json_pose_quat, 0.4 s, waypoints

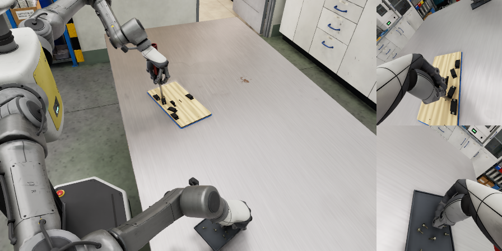R 578 -486 6, 0 4 -100, 100 -5 0, 0, tips 19 45 122, 20 57 123, 7 48 70, -11 46 62. L 509 176 119, -4 1 -100, -76 64 4, 1, tips 17 -40 133, 26 -47 131, 9 -68 136, -12 -47 60. Base. Camera 327 -848 794, 22 70 -67, 95 -30 0
{"right": {"position": [0.578, -0.486, 0.006], "rotation": [0.013, -0.724, -0.689, -0.014], "gripper": 0.000, "thumb": [0.019, 0.045, 0.122], "index": [0.020, 0.057, 0.123], "middle": [0.007, 0.048, 0.070], "ring": [-0.011, 0.046, 0.062]}, "left": {"position": [0.509, 0.176, 0.119], "rotation": [0.016, 0.422, -0.906, -0.013], "gripper": 0.001, "thumb": [0.017, -0.040, 0.133], "index": [0.026, -0.047, 0.131], "middle": [0.009, -0.068, 0.136], "ring": [-0.012, -0.047, 0.060]}, "base": [0.000, 0.000, 0.000]}

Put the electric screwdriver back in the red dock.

{"right": {"position": [0.578, -0.486, 0.004], "rotation": [0.014, -0.725, -0.689, -0.014], "thumb": [0.017, 0.050, 0.120], "index": [0.020, 0.053, 0.121]}, "left": {"position": [0.509, 0.176, 0.124], "rotation": [0.017, 0.422, -0.906, -0.014], "gripper": 0.000, "thumb": [0.017, -0.079, 0.113], "index": [0.021, -0.039, 0.126], "middle": [0.004, -0.038, 0.118], "ring": [-0.011, -0.046, 0.061]}}
